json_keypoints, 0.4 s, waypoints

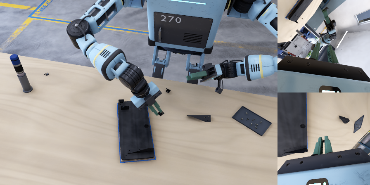R 490 -34 122, -5 51 -86, -64 64 42, 8. L 311 81 176, 56 -82 13, 39 40 83, 26. Base. Camera 1185 43 959, -67 -15 -72, -23 97 1
{"right": {"points": [496.0, -95.3, 224.7, 498.8, -43.2, 115.7, 480.7, -25.2, 127.5]}, "left": {"points": [243.4, 179.4, 160.5, 319.6, 90.3, 194.8, 301.6, 72.1, 157.1]}, "base": [0.0, 0.0, 0.000]}

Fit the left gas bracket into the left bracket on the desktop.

{"right": {"points": [570.3, -64.2, 203.5, 574.2, -60.5, 83.0, 564.0, -37.1, 86.1]}, "left": {"points": [243.5, 179.5, 160.4, 319.6, 90.3, 194.8, 301.6, 72.2, 157.1]}, "base": [0.0, -0.2, 0.000]}
